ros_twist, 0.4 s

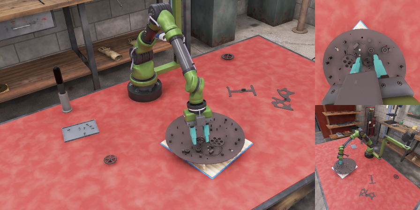R 495 -25 77, 21 -2 -98, -34 -94 -5, 36. Camera 1238 -579 917, -72 37 -59, 50 87 -6

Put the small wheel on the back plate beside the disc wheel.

twist: {linear: {x: 0.001, y: 0.002, z: -0.008}, angular: {x: 0.00, y: 0.00, z: 0.00}}
gripper: {position: 0.000}
